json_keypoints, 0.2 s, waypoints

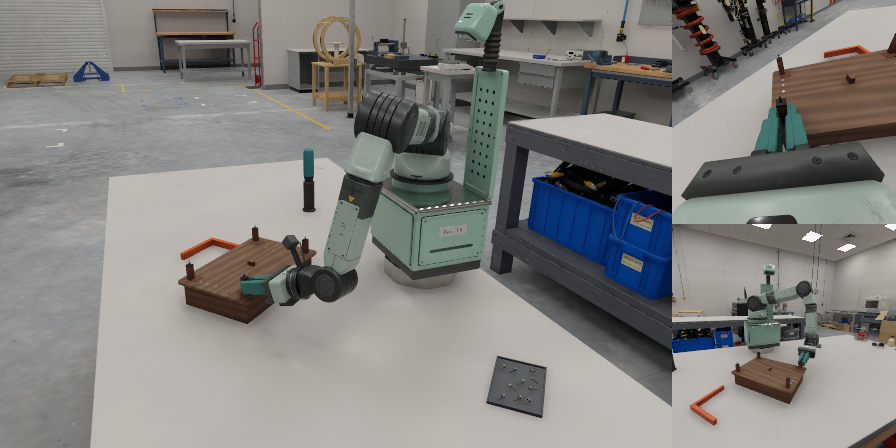R 483 88 94, 63 -72 -30, -75 -66 0, 12. Camera 673 1123 659, -33 -87 -37, -94 35 1
{"arm": {"points": [407.5, 174.5, 129.2, 495.2, 98.9, 93.8, 471.3, 77.9, 93.8]}}

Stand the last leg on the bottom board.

{"arm": {"points": [406.6, 175.4, 124.2, 490.0, 95.7, 89.7, 475.0, 82.5, 89.7]}}
